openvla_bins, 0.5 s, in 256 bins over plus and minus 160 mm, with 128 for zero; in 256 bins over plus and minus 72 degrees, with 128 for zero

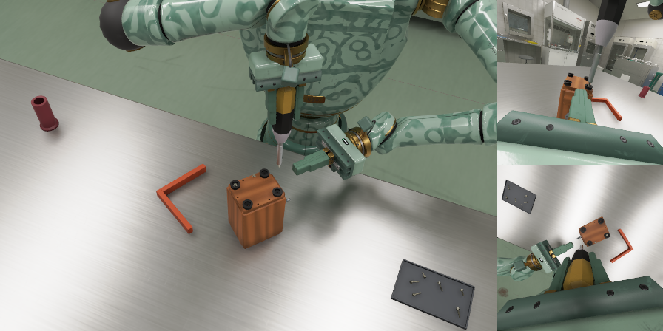R 62 -91 869, 3 73 69, -97 19 -16, 33. L 103 4 996, -89 36 -28, -45 -69 57, 0. Base. Camera 933, 0 -63 -78

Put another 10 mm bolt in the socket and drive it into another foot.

109 133 126 128 128 128 0 96 136 111 136 140 119 0 128 128 128
